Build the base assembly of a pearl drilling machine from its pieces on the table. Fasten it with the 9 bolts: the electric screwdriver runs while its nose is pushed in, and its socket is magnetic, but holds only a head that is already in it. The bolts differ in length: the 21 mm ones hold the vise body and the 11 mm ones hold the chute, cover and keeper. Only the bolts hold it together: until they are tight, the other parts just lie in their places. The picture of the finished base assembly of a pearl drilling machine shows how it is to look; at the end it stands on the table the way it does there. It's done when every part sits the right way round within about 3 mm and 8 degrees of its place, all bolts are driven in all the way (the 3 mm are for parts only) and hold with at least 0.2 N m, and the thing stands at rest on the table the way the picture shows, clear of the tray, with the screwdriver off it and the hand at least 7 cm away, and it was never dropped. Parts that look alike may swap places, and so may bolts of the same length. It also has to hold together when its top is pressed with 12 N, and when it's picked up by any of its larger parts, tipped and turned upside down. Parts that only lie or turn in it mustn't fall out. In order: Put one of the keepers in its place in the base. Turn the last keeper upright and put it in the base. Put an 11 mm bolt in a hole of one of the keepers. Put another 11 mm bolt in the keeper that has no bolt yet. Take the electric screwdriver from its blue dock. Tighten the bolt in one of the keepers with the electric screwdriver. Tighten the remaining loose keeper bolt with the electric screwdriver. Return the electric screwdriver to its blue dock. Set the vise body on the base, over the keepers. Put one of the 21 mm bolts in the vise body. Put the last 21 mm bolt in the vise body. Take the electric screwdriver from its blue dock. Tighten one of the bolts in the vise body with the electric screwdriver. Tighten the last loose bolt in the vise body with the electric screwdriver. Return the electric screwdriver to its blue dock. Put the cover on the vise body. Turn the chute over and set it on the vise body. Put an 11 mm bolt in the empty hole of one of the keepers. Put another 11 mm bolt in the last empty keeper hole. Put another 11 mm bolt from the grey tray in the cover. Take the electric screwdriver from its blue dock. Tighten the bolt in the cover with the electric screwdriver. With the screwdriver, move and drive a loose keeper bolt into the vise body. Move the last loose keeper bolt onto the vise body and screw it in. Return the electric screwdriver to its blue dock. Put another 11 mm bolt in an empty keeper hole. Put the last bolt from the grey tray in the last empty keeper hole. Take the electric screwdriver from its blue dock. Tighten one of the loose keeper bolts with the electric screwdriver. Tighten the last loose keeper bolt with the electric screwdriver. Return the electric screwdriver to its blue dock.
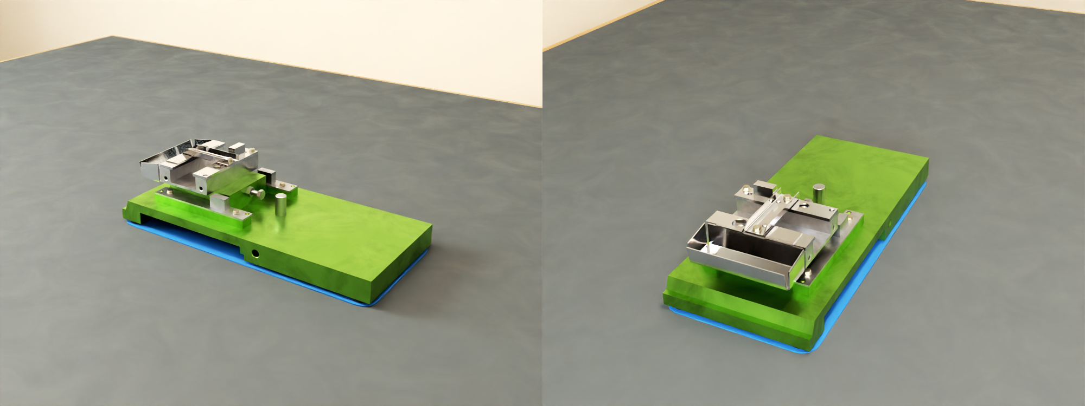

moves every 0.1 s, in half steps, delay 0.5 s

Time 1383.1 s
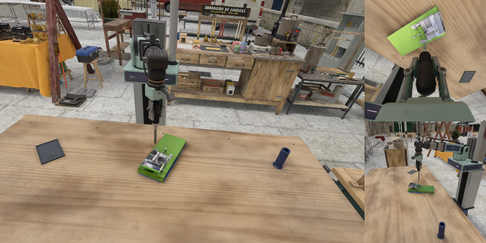C535 R481603410498600498427497432031e476551435

R499526486
R500516496
R500508500
hold
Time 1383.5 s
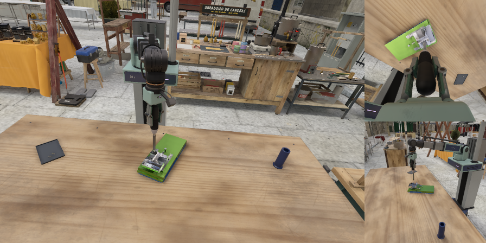C535 R481602395498600498427497432031e477549420

hold
hold
hold
hold
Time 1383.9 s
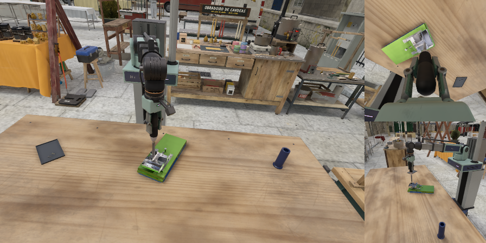C535 R481607391498600498427497432031e477554416

hold
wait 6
R500502500
R502510502
R502518502
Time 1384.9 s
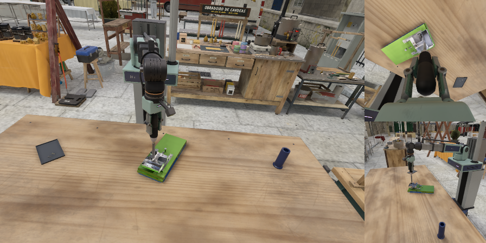C535 R481607391498600498427497432031e477554416

R504522502
R502520502
hold
hold
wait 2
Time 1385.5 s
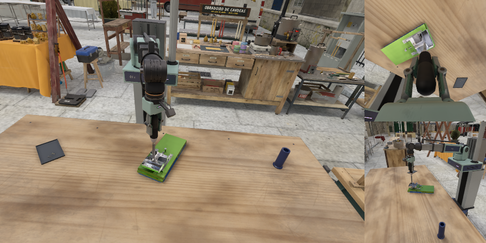C535 R481609391498600498427497432031e477555416

hold
hold
hold
hold
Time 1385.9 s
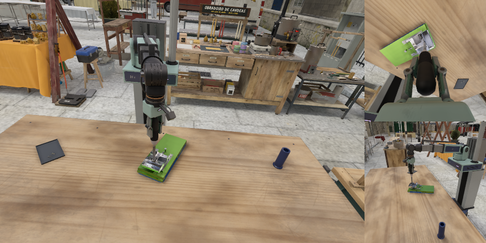C535 R482611391498600498427497432031e478557417

hold
hold
R500500500
R500506500
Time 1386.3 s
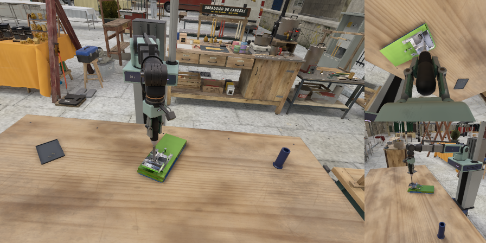C535 R482611391498600498427497432031e477557417

R500510498
hold
R500504500
hold
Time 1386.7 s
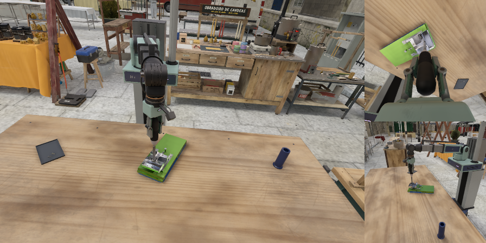C535 R482611391498600498427497432031e477557417

hold
hold
hold
hold
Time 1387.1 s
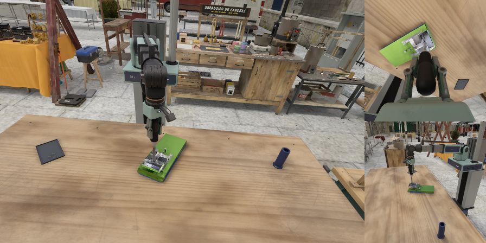C535 R482613391498600498427497432031e478559416

hold
hold
hold
hold
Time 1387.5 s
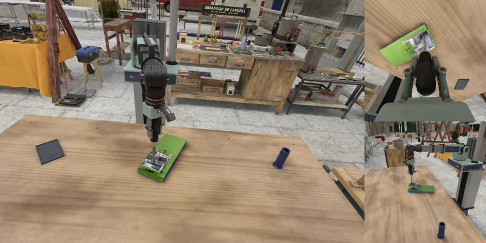C535 R482613391498600498427497432031e478559417

hold
hold
hold
R500506498
R500510498
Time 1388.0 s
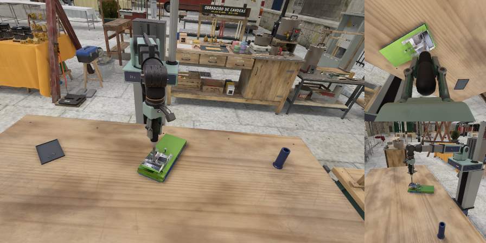C535 R482613391498600498427497432031e478559417

hold
hold
R500508500
hold
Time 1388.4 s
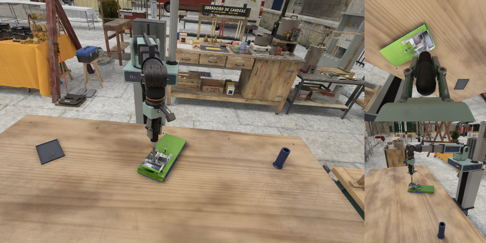C535 R482613391498600498427497432031e478559417

R500508500
hold
R500508498
R500508498
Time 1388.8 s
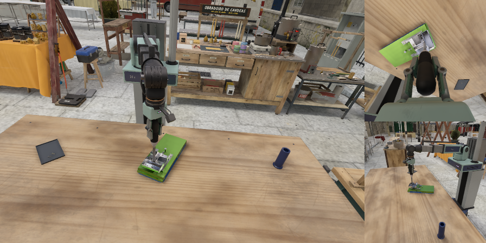C535 R482613391498600498427497432031e478559416

R500510498
hold
hold
hold
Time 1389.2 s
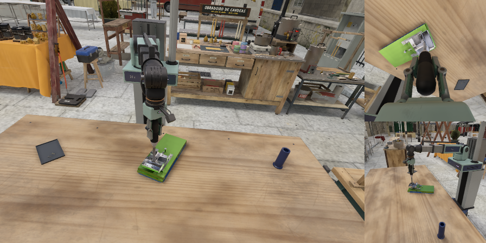C535 R482614391498600498427497432031e478559417

R500508500
hold
R500508500
hold
